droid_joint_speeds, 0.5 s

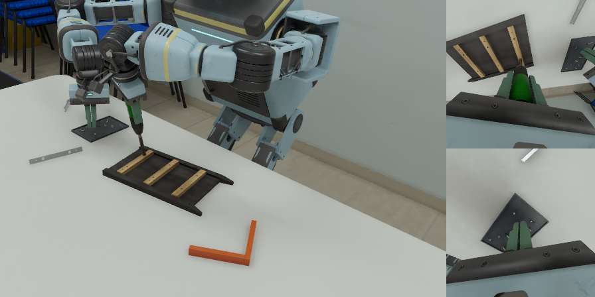R joints 114 50 -96 116 -99 82 -165, 456 -225 794, 0 0 -100, 79 -62 0, 2. L joints 127 12 -91 81 110 -94 49, 492 11 920, -26 -4 -97, -32 -94 13, 31. Torso joints 348. Base. Camera 1222 830 1461, -70 -51 -50, -62 78 8

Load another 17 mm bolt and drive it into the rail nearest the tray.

[0.09, 0.09, 0.21, 0.04, 0.35, -0.10, 0.49, 1.00, -0.13, -0.21, 0.04, -0.70, 0.20, -0.31, -0.41, 1.00, 0.001, 0.000, 0.000, 0.000]
